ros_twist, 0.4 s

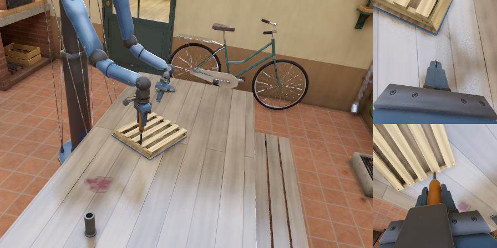R 591 -314 196, 0 0 -100, 88 -48 0, 30. L 436 158 68, 0 -56 -83, -100 0 0, 2. Base. Camera 1273 -1474 1065, -30 79 -54, 90 42 12

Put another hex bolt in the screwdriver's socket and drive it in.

right_twist: {linear: {x: 0.000, y: 0.000, z: 0.000}, angular: {x: 0.00, y: 0.00, z: 0.00}}
right_gripper: {position: 0.001}
left_twist: {linear: {x: 0.000, y: 0.000, z: 0.000}, angular: {x: 0.00, y: 0.00, z: 0.00}}
left_gripper: {position: 0.000}
cmd_vel: {linear: {x: 0.000, y: 0.000}, angular: {z: 0.000}}
